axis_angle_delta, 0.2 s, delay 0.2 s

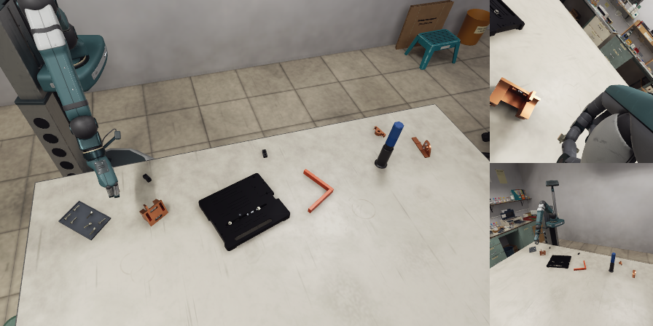R 322 -543 112, -2 -5 -100, 46 -88 3, 0, tips 18 38 106, 19 51 108, 7 45 63. Base. Camera 735 -1202 1047, 1 65 -76, 100 0 0

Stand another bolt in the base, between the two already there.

position: 0.0 0.0 0.0; rotation: 0.40 -0.61 0.68 0.1; thumb: 0.1 0.9 -0.5; index: 0.3 -1.0 -0.7; middle: 0.0 0.0 0.0
base: 11.9 0.0 0.0
